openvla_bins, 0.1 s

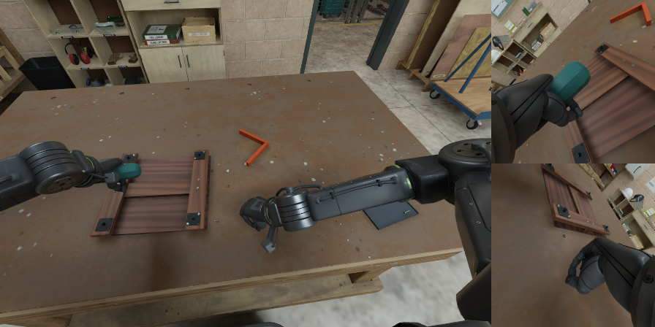R 18 167 600, 1 66 75, -76 -48 43, 0, tips 15 35 90, 16 43 91, 6 37 56, -8 35 50, -18 34 45. L -309 58 567, 6 69 72, 6 72 -69, 0, tips 12 -37 96, 18 -22 94, 6 -33 64, -8 -32 64, -19 -31 62. Base. Camera 598, 0 -65 -76

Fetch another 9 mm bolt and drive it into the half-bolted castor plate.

128 128 128 128 128 128 0 128 128 128 128 128 128 128 128 128 128 128 128 128 128 128 125 129 129 130 126 129 0 128 128 128 128 128 128 128 128 128 128 128 128 128 128 128 128 128 128
